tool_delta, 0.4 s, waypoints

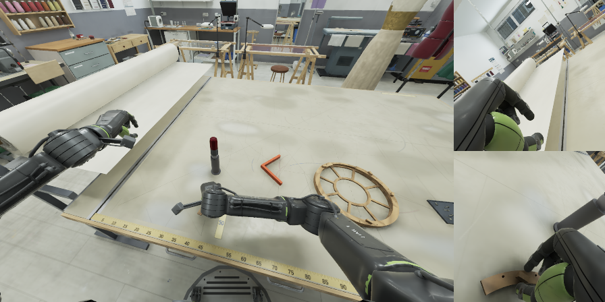R -74 583 288, 0 100 0, -23 0 97, 8, tips 15 30 125, 15 63 125, 6 44 74, -10 40 66, -21 39 60. L -325 328 430, -3 82 57, 4 57 -82, 10, tips 15 -29 124, 15 -64 125, 7 -44 74, -10 -40 66, -22 -39 59. Base. Head 0 45. Camera 1365, 0 71 71, 100 0 0

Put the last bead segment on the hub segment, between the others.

R500500503500500500495t500506500i500495500m500500500r500500500l500500500 L500500500500500500501t500500500i500499500m500500500r500501500l500500500 B500500500
